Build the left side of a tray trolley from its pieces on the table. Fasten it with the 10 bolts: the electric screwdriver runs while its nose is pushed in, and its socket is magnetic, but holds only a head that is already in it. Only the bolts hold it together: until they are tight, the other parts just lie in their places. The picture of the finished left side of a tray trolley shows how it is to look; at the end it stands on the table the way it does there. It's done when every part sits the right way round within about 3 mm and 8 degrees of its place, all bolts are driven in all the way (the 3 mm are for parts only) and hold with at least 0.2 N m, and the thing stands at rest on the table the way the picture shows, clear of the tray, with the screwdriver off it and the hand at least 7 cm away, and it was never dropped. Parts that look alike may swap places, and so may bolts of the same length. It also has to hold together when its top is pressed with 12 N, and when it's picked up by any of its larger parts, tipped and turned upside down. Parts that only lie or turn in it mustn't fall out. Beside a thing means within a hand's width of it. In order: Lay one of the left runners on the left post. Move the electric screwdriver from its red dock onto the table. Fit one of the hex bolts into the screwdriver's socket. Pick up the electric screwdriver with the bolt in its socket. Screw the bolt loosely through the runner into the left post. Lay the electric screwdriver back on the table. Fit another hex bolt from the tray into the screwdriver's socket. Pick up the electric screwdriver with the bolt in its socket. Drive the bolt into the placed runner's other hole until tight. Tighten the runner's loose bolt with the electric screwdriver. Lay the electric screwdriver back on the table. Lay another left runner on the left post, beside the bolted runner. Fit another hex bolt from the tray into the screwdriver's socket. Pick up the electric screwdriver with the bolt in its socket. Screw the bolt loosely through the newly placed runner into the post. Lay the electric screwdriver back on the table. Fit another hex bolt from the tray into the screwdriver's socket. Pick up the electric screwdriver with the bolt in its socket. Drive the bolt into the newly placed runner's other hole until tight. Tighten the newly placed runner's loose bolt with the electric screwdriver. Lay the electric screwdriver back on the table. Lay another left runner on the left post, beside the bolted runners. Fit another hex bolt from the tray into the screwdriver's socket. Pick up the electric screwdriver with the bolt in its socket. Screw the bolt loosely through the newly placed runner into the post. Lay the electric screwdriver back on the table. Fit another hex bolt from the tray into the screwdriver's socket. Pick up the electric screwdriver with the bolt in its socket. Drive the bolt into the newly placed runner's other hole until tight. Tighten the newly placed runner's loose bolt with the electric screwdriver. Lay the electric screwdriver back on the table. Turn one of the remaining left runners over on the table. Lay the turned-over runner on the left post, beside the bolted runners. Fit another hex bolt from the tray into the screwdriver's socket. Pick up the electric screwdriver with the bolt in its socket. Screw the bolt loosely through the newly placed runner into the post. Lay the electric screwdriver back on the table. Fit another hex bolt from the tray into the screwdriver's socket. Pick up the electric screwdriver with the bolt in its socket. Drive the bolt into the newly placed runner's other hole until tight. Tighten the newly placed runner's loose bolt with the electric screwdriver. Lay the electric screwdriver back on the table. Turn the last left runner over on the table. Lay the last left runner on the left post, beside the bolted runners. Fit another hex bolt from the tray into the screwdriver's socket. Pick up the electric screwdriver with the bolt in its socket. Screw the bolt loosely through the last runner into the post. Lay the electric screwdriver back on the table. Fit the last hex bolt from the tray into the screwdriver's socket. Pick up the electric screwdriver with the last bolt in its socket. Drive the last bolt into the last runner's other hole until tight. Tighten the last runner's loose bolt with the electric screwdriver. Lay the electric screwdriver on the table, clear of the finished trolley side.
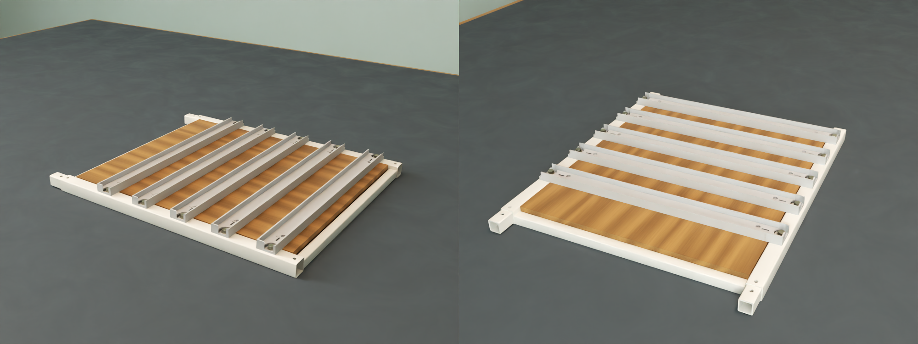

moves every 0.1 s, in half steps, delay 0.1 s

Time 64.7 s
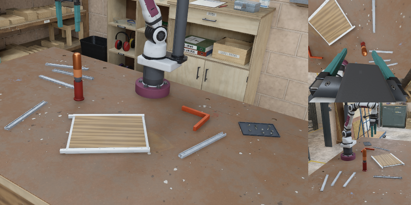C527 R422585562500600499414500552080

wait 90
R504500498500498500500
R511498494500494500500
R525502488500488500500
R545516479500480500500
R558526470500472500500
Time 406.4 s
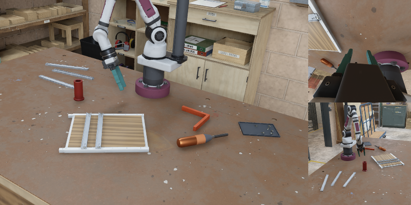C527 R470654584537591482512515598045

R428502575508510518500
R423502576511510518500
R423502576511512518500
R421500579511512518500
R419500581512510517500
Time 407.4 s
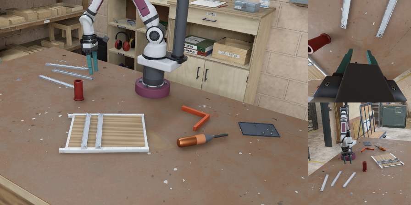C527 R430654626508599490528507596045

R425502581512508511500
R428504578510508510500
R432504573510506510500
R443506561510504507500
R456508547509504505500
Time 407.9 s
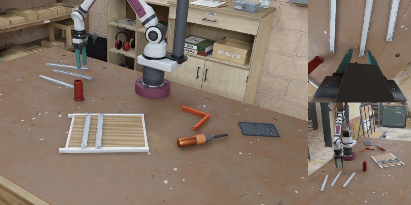C527 R412655645501600498533502594045

R473514529
R488516513
R496510504
hold
hold
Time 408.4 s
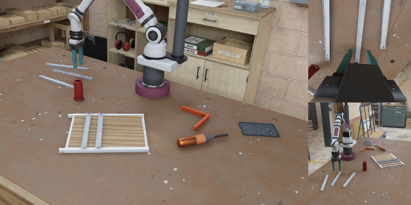C527 R408657649500600500535500594045

hold
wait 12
R500504500500500500490
R499514499
R499526499
R498534496
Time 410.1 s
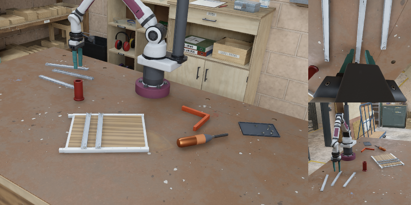C527 R408660648500600500535500594035

R498538496
R500538497501502501500
R499534499
R500526500
R500516500
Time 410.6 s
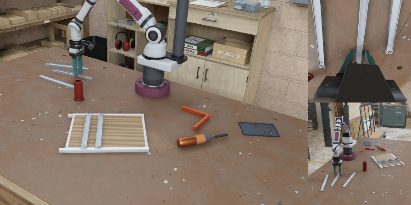C527 R408670648499600500535500594035

R501510499
R500506500
hold
hold
R500500500500500500465
hold
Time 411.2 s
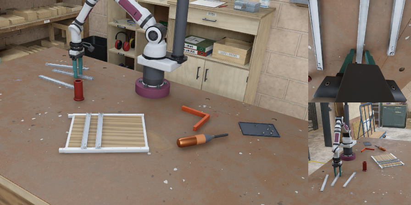C527 R408671648499600500535500594035

hold
hold
hold
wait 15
R500496500
R500486500
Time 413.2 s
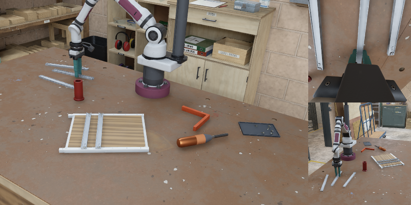C527 R408671648499600500535500593018

R504478490500502500500
R516474468500506500500
R531476444500510500500
R544482423499514499500
R553490413499516499500
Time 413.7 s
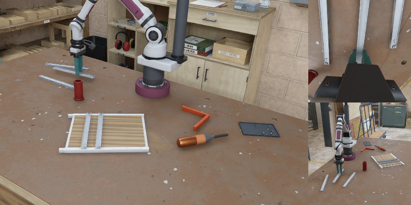C527 R412665639499600501540500591018

R561496412499518499500
R565496413499520499500
R568496415496520499500
R569496417496522499500
R572494417497522497500
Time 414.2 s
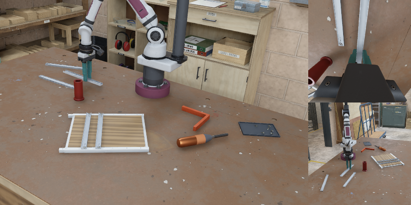C527 R429664616498600501556500583018

R572494417497522497500
R568496421497524497500
R564496423497524497500
R558496423497524500500
R550496420497524500500
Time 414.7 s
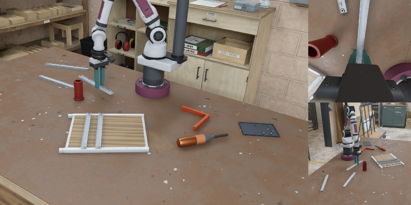C527 R447662595498600502572500569018

R541494415497524497500
R535494407497524497500
R528494403496524499500
R520494399496524499500
R516492395497524497500
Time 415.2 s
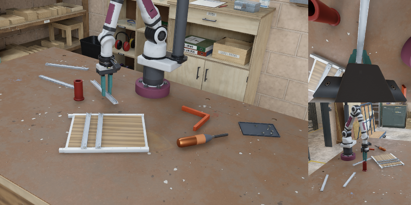C527 R456661572498600502586500551018

R514492391497524497500
R514494391496524499500
R516494392496522499500
R517494393496520499500
R520494393497520500500
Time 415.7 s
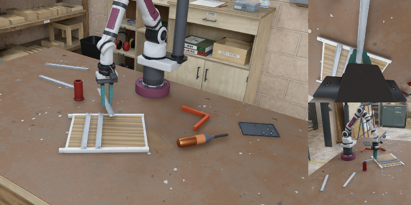C527 R460659543499600502595500532018

R525494394497520500500
R526496401497518500500
R528496406497516500500
R528500417496514499500
R525504435496512499500
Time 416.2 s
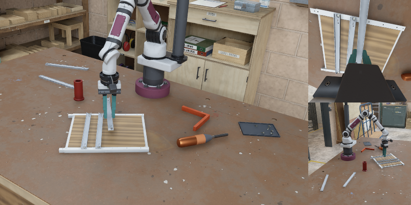C527 R467657518499600502599501516018

R518508454499508499500
R509512476
R503512491
R500506497
hold
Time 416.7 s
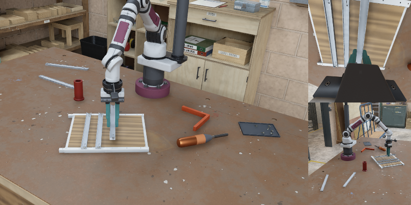C527 R470660510500600501599500511018

hold
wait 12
R501504499
R501512496
R500518494
R501522493
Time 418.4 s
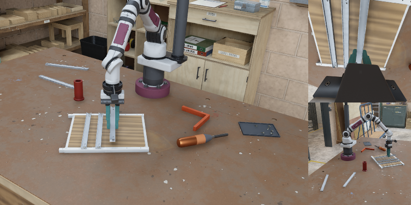C527 R470662509500600502599500512018

R501522493
R500520494
R500516497
R501512499499502501500
R500508500
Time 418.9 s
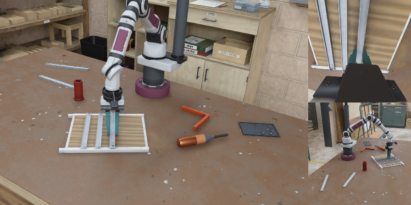C527 R471667508500600501599500511018

R500504500
R500502500
hold
R500500500500500500514
R500500500500500500512
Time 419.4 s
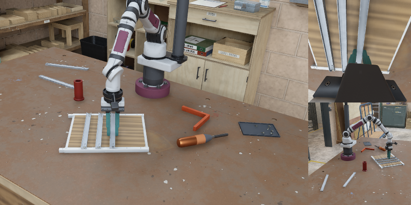C527 R471668507499600501599501511022

hold
hold
hold
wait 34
R500496500
R500486500
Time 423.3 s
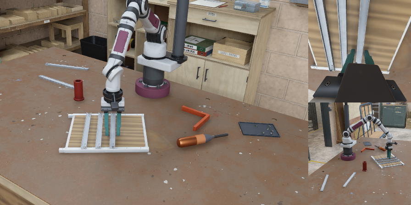C527 R471667507499600501599501511030

R510476504500498500500
R533466506500494500500
R560466509500490500500
R585478514501486499500
R601488518501484499500
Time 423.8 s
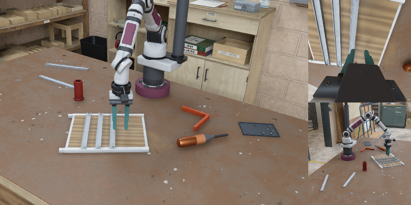C527 R482660510499600500598501518030

R607494517501482499500
R610498517501480499479
R608500519501480499500
R608500519500480497500
R608500519500478497500
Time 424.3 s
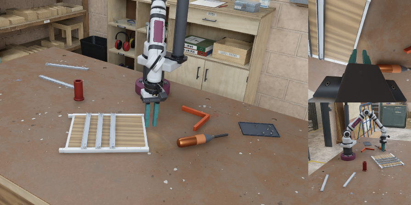C527 R511659514498600500594502535008

R608500519501478499500
R608500519503478497500
R608500519501478496500
R610500517500476497500
R610500517500476497500
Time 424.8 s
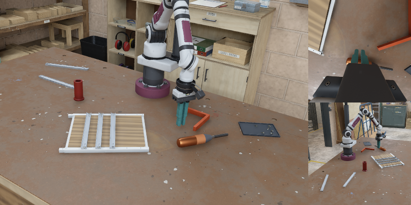C527 R540659519498600500585502553008

R608502519500476497500
R607502517500478497500
R610502517503478497500
R611500519501478496500
R608500519500478497500
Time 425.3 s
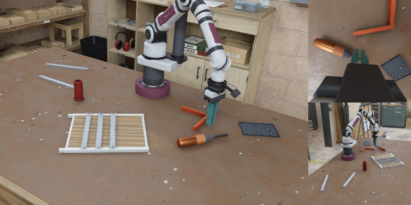C527 R568659524498600500572501570008

R608500519500478497500
R608500519500478497500
R604500517500480497500
R602502516500482497500
R595506515500484497500
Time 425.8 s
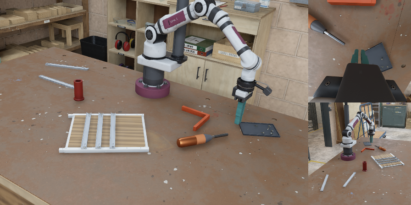C527 R596659529498600500557501582008

R588510514500486497500
R575514513500488497500
R560518509500492497500
R541522506500494497500
R523522502
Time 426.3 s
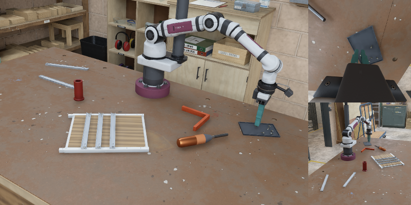C527 R614663532498600500549501587008

R508516500
hold
hold
hold
hold
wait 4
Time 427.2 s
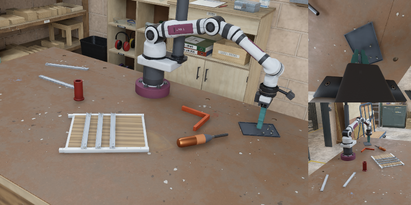C527 R615665532499600500549500587008

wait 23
R503504500
R506508497500498500500
R507514496500496500500
R507518496500494500500
R506518497
R504516498
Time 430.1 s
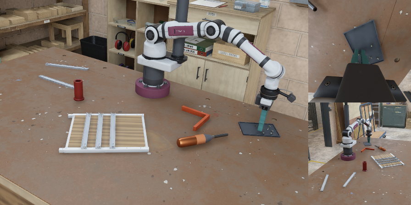C527 R616668531499600500546500589008

R503512500
R500508500
R500504500
hold
hold
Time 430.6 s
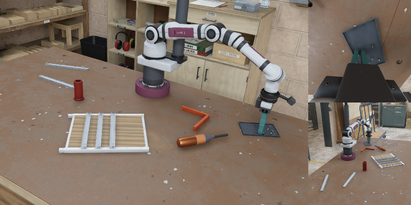C527 R617670531499600500546500589008

R500500500500500500492
hold
hold
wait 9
R500498500
R500488500
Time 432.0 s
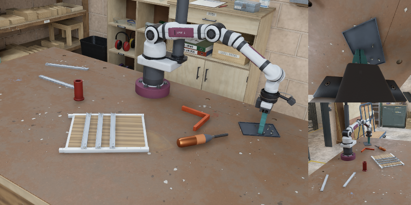C527 R617670531499600500546500589002

R499480499500492500500
R493478499500474500500
R487480496500456500500
R483486495501444501500
R481492494501440501500
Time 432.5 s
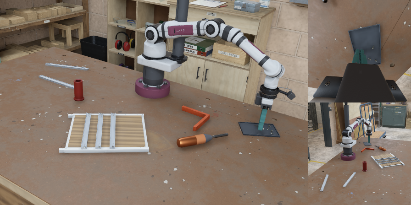C527 R614665530499600500519500598002

R481496494500440500500
R484496493500440500500
R483498495501440501500
R483498495501440501500
R483498495500440500500
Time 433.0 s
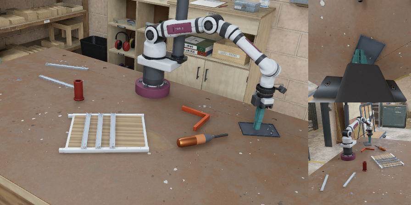C527 R610664528499600500463500593002

R484498493500440500500
R484498493501440501500
R483498495501440501500
R484498496500442500500
R484498496500442500500
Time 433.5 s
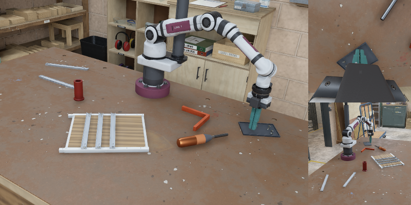C527 R606664527500600499419500559002

R486498495501440501500
R486496495501440501500
R484496496500440500500
R484498496500440500500
R486498495500440500500
